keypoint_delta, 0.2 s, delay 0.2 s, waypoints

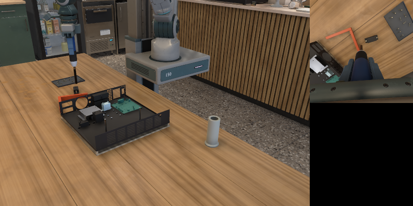R -362 325 1206, 0 100 0, -9 0 100, 33. Base. Camera 1304, 0 43 90, 100 0 0

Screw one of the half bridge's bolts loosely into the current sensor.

R494523504500500510502500490 B500500500
